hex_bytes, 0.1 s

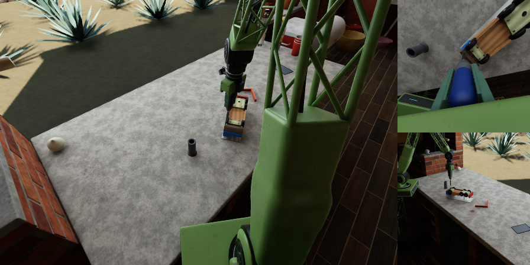R 141 513 631, 0 100 -1, 70 0 71, 33. Base. Head -8 48. Camera 739, 0 74 67, 100 0 0

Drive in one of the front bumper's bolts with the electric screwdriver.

805805805800800800FFF800800800800800
